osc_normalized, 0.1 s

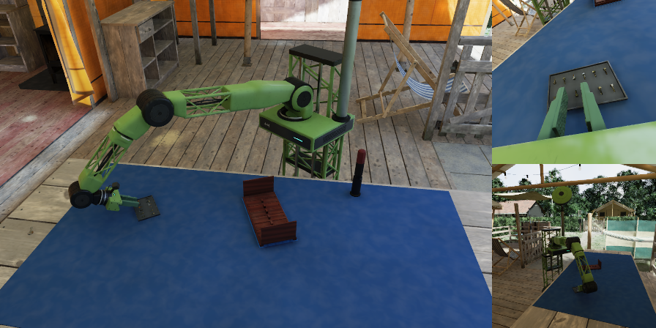R 877 -173 36, -83 23 -51, 27 96 0, 24. Base. Camera 1362 1134 1097, -54 -63 -56, -75 67 -3

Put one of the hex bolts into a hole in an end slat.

[0.000, 0.000, 0.000, 0.000, 0.000, 0.000, 0.54, 0.000, 0.000, 0.000]
